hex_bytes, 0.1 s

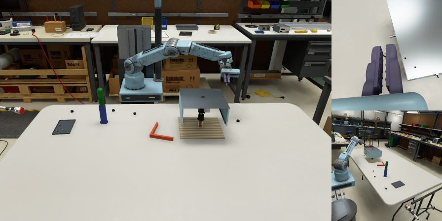R 351 558 1338, -9 42 -90, -100 0 9, 6. Base. Camera 811, 0 49 87, 100 -1 0

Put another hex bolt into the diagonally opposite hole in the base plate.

7E283881B800800800FF2800800800
